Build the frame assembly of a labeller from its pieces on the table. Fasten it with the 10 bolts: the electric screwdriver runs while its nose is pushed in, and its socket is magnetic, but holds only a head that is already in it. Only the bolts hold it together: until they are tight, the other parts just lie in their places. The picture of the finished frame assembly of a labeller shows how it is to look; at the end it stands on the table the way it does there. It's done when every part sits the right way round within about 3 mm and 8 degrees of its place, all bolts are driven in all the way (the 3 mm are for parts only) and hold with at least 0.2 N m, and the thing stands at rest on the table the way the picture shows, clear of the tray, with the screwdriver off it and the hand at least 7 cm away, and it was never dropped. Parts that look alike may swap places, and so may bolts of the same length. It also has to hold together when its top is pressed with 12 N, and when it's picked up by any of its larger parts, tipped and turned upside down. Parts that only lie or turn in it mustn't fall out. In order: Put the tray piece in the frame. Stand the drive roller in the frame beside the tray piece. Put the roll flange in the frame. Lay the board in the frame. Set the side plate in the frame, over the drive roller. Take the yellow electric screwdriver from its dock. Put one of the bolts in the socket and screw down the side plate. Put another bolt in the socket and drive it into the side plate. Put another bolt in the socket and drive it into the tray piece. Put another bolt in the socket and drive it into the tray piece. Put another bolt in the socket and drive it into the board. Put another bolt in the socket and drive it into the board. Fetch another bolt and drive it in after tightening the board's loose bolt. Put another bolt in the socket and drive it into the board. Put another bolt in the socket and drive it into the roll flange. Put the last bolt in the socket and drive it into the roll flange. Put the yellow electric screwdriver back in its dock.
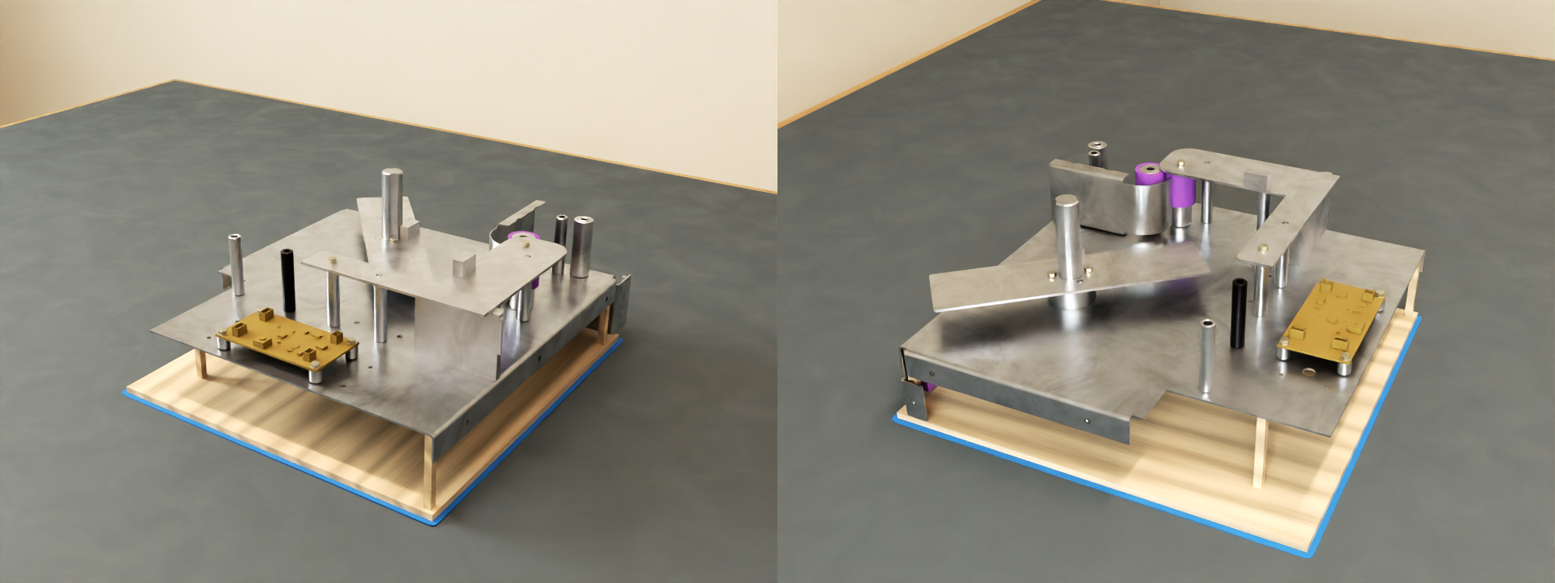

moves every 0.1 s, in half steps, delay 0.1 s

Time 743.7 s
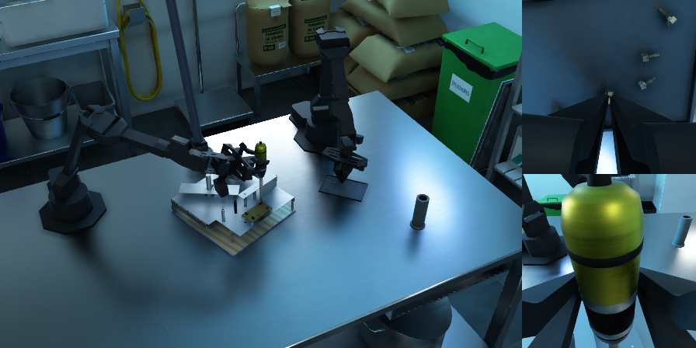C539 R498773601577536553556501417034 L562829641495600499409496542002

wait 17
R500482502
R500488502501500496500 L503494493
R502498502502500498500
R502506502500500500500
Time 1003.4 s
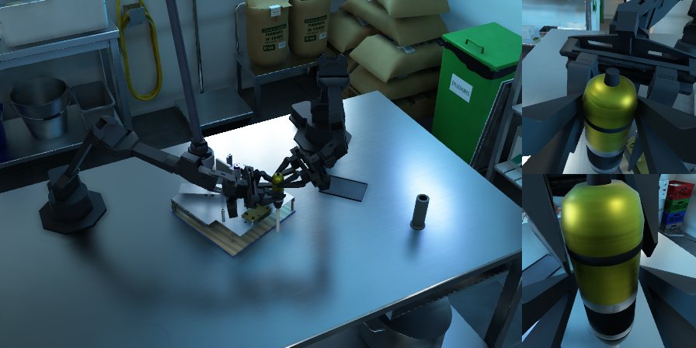C539 R512781575592533519520499402053 L507767569412528461459497591035

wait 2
R498458500
R494450499
R486444498
R477440498
R465434496
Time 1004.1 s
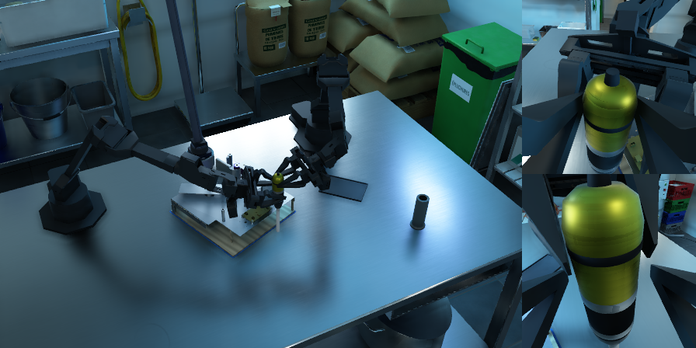C539 R512781575592534519520500402062 L507767569412528461459497591035

R454430494
R448430493498500488500
R448432493
R457436495
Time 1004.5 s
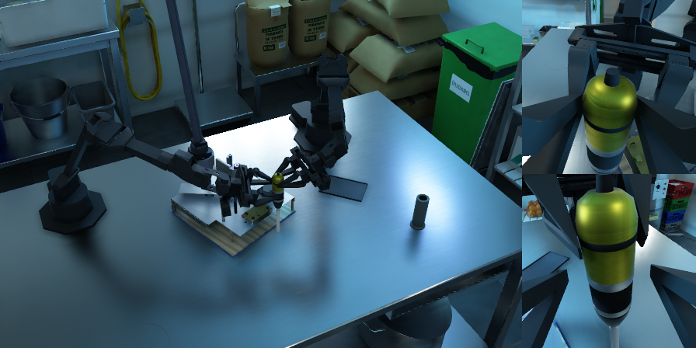C539 R506779574592533519520499402062 L507767569412528461459497591035

R469442497
R482450501
R492460501499500494500
R498464500
